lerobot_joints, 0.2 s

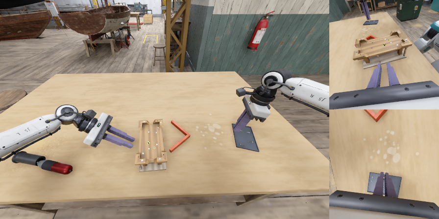R joints 78 60 -81 87 -91 87 -47, 492 -363 821, -1 9 -100, 96 -28 -4, 6. L joints 53 57 -67 94 -62 63 -76, 441 140 804, -7 -76 -65, -100 9 0, 20. Torso joints 298. Base. Camera 153 -3 1272, 73 -2 -68, -3 -100 0
{"right_j1.pos": 78.0, "right_j2.pos": 60.3, "right_j3.pos": -81.0, "right_j4.pos": 87.0, "right_j5.pos": -91.0, "right_j6.pos": 86.6, "right_j7.pos": -47.3, "right_grip.pos": 5, "left_j1.pos": 53.2, "left_j2.pos": 56.5, "left_j3.pos": -67.3, "left_j4.pos": 93.8, "left_j5.pos": -61.6, "left_j6.pos": 62.7, "left_j7.pos": -75.9, "left_grip.pos": 16, "t1.pos": 297.9, "forward.pos": 0.0, "left.pos": 0.0, "turn_left.pos": 0.0}

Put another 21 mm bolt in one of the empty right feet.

{"right_j1.pos": 78.0, "right_j2.pos": 57.7, "right_j3.pos": -77.9, "right_j4.pos": 85.7, "right_j5.pos": -83.8, "right_j6.pos": 87.6, "right_j7.pos": -49.4, "right_grip.pos": 0, "left_j1.pos": 53.2, "left_j2.pos": 56.5, "left_j3.pos": -67.3, "left_j4.pos": 93.8, "left_j5.pos": -61.7, "left_j6.pos": 62.7, "left_j7.pos": -75.9, "left_grip.pos": 16, "t1.pos": 297.9, "forward.pos": 0.0, "left.pos": 0.0, "turn_left.pos": 0.0}
